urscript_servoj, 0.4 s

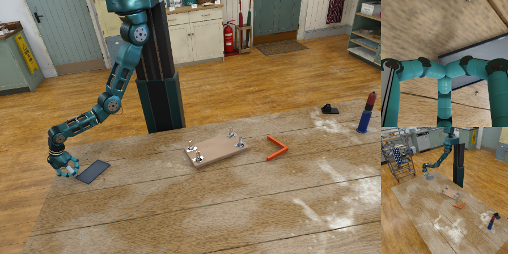R joints 45 31 55 -11 -64 -154, 413 -341 25, -9 24 -97, -35 90 25, 1, tips 0 -7 136, 8 5 137, -8 5 137. Torso joints 715. Base. Camera 1237 426 870, -81 -16 -56, -12 99 -11
servoj([0.7885, 0.5488, 0.9663, -0.1923, -1.1162, -2.6826])
rq_move(254)
set_thumb([0.000, -0.007, 0.136])
set_index([0.008, 0.005, 0.137])
set_middle([-0.008, 0.005, 0.137])
set_torso([0.715])
set_base([0.000, 0.000, 0.0000])

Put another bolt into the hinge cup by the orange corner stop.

servoj([0.7797, 0.5092, 0.9942, -0.1971, -1.1051, -2.6704])
rq_move(255)
set_thumb([0.000, -0.005, 0.134])
set_index([0.005, 0.003, 0.134])
set_middle([-0.004, 0.002, 0.134])
set_base([0.000, 0.000, -0.0002])
